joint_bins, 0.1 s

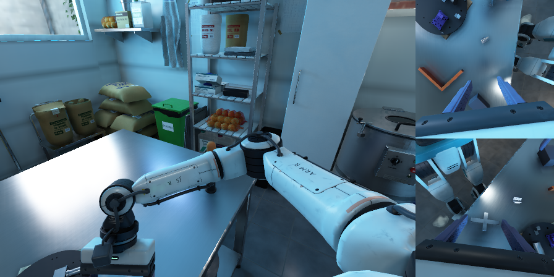R joints 80 31 -96 94 -73 73 102, 383 -44 817, -32 31 -89, 69 72 0, 99. L joints 114 62 -120 131 -87 77 5, 339 249 879, 0 0 -100, -87 -49 0, 74. Torso joints 327. Base. Head -42 27. Camera 138 -61 1325, 66 -59 -46, -67 -74 0

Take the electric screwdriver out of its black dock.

133 135 129 133 128 130 136 140 128 128 128 128 128 128 128 148 128 128 128 128 128 128
